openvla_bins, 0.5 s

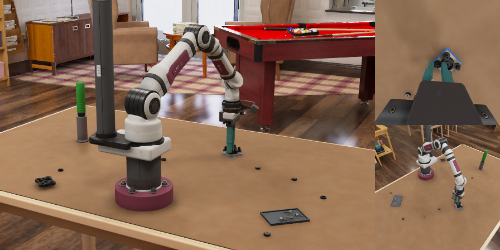R 152 82 2081, -1 96 29, 37 -26 89, 17. Camera 701, 1 -96 -28

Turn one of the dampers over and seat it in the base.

128 127 128 128 128 128 100
